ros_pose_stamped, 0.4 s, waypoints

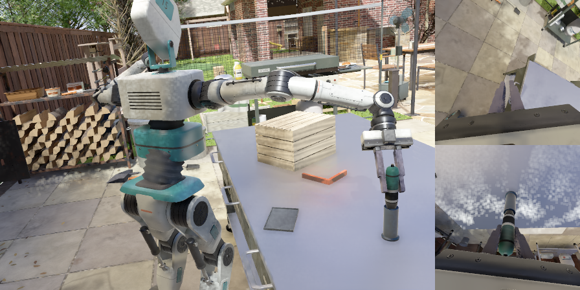R -45 -866 920, -54 -23 -81, 39 -92 0, 34. L 489 372 1068, 48 10 -87, 83 -35 43, 12. Base. Camera -1069 -991 1380, 79 54 -29, 53 -84 -11
right_pose: {position: {x: -0.0448, y: -0.8657, z: 0.9201}, orientation: {x: 0.933, y: 0.188, z: -0.299, w: 0.060}}
right_gripper: {position: 0.0342}
left_pose: {position: {x: 0.4890, y: 0.3722, z: 1.0676}, orientation: {x: 0.788, y: 0.560, z: 0.234, w: 0.104}}
left_gripper: {position: 0.0120}
base: {forward: 0.0000, left: 0.0000, turn_left: 0.000}

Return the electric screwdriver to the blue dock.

right_pose: {position: {x: -0.0440, y: -0.8653, z: 0.9211}, orientation: {x: 0.935, y: 0.185, z: -0.296, w: 0.059}}
right_gripper: {position: 0.0702}
left_pose: {position: {x: 0.4886, y: 0.3730, z: 1.0674}, orientation: {x: 0.786, y: 0.562, z: 0.235, w: 0.104}}
